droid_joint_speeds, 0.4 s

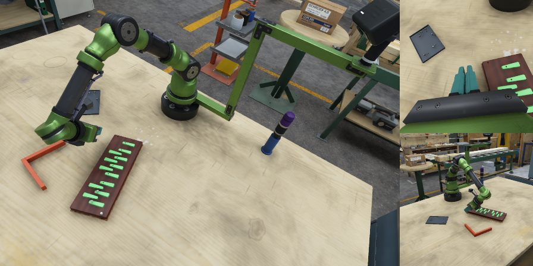R joints 19 49 18 83 -64 114 -48, 353 -111 824, -65 -22 -73, -31 95 0, 6. Camera 654 378 1460, -62 -24 -74, -53 83 18

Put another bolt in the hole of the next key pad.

[-0.74, 0.21, -0.15, -0.15, -0.74, 0.34, -0.66, 1.00]
